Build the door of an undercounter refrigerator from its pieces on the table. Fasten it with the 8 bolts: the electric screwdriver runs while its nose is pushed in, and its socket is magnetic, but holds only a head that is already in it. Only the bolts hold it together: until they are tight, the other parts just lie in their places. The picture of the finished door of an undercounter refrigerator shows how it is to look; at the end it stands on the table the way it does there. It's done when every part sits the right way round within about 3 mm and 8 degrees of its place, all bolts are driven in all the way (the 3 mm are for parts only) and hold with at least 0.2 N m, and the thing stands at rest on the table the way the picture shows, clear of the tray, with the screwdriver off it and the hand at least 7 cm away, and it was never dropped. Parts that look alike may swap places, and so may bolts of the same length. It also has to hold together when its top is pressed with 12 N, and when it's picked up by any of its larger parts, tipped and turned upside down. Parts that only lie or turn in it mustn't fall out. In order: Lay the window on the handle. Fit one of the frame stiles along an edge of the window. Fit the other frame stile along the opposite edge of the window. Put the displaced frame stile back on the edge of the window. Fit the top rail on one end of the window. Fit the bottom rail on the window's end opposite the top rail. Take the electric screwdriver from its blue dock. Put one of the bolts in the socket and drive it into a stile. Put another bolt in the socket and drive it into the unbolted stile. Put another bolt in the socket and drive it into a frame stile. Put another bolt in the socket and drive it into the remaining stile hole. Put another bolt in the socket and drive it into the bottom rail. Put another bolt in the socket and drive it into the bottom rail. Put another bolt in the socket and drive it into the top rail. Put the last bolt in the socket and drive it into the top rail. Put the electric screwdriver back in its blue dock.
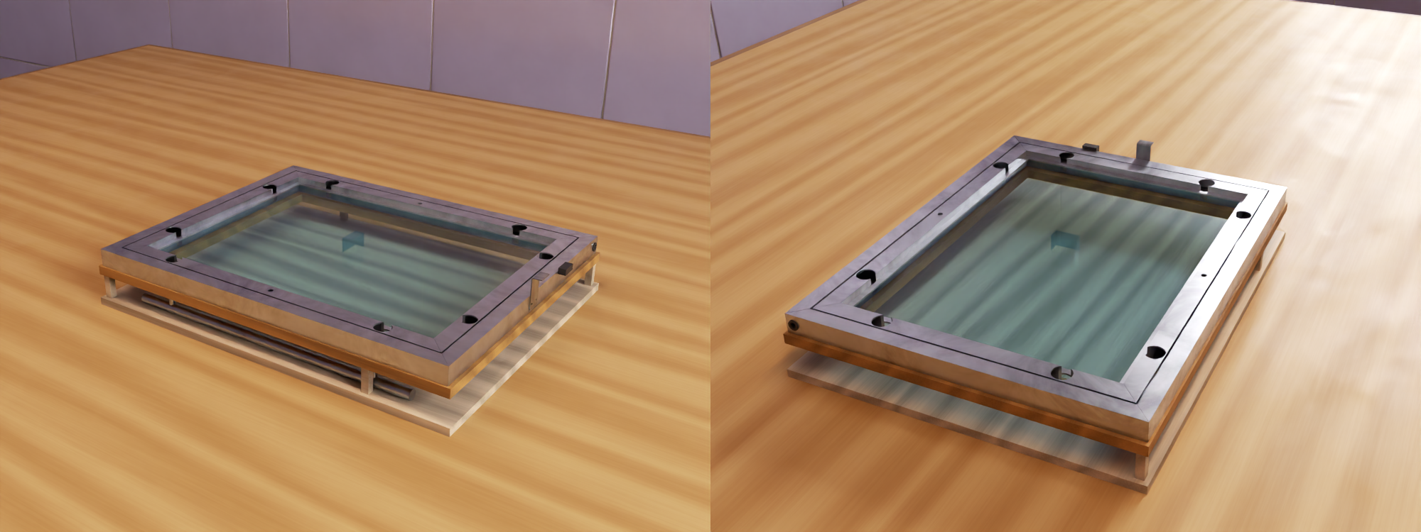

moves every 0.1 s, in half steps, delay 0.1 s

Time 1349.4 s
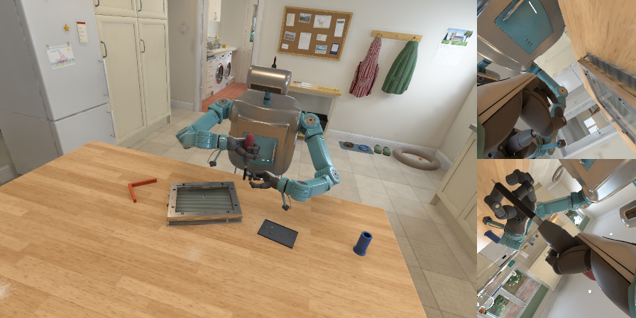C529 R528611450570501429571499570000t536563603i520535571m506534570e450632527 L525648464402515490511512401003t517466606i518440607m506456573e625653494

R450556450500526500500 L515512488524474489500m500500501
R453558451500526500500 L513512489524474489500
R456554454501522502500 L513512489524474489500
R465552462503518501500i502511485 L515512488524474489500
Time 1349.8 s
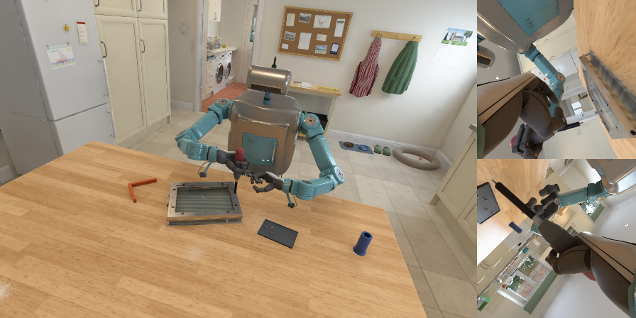C529 R516624438555500416584498555000t536563603i520535571m506534570e450637529 L529652461408528474534529411003t517466606i518440608m506456574e633654497

R475548471503514501500 L515512488523474487500
R485540482501510502500 L515510488523476487500
R492532490 L515508488522476490500
R499522496 L514510486522474490500
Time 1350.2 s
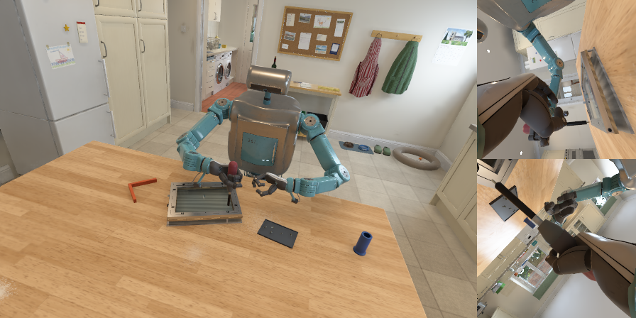C529 R512632434549501413587499549000t536563603i520535571m506534570e452641530 L532654458415539464550538423003t517466606i518440608m506456574e639652499

R502512499 L514512486524474489500e532474501
R500504500502502499500 L514512486524474489500
R500500500i501511485 L514510486523474487500
L514510486523474487500
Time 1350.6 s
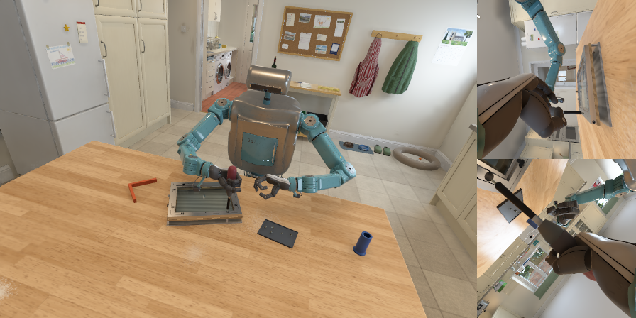C529 R512635433548500412588498548000t536563603i520535571m506534570e452642531 L536658455427552456567545441003t517466606i518440608m506456574e646646499

L514512486523474487500
L515512488524474489500
Rm500510489 L513510489524474489500
L512510487524474489500
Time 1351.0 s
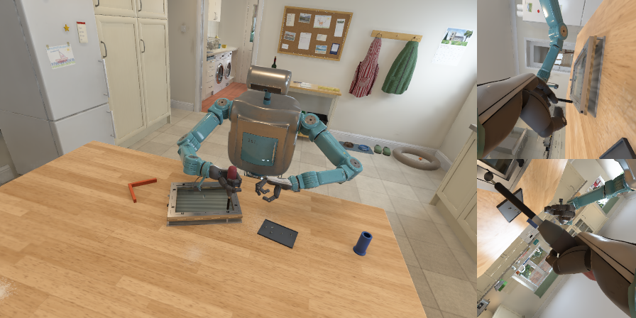C529 R512635433548501412588498548000t535563603i519535571m506534570e452642531 L539661452441566454581547464003t517466606i518440608m506456574e650637497

L512512485524476489500
L512512485526476489500
L512512485526474489500
L514510486523472487500e497486492
